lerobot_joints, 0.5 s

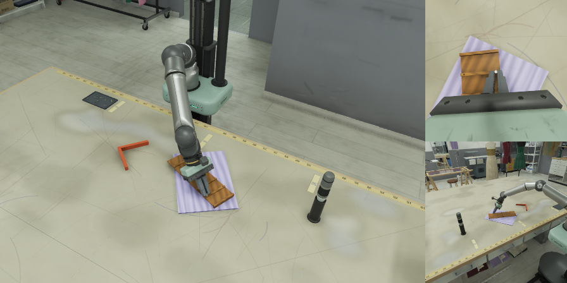R joints -22 59 20 61 4 39 -41, 652 458 35, 15 47 -87, 92 -38 -5, 6. Torso joints 406. Base. Camera 1449 851 1030, -69 -33 -65, -47 88 5
{"j1.pos": -21.8, "j2.pos": 59.3, "j3.pos": 19.9, "j4.pos": 60.5, "j5.pos": 4.3, "j6.pos": 39.2, "j7.pos": -40.7, "grip.pos": 5, "t1.pos": 405.9, "forward.pos": 0.0, "left.pos": 0.0, "turn_left.pos": 0.0}

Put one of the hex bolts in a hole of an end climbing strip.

{"j1.pos": -21.8, "j2.pos": 59.7, "j3.pos": 20.0, "j4.pos": 60.2, "j5.pos": 4.3, "j6.pos": 39.1, "j7.pos": -40.8, "grip.pos": 19, "t1.pos": 405.9, "forward.pos": 0.0, "left.pos": 0.0, "turn_left.pos": 0.0}
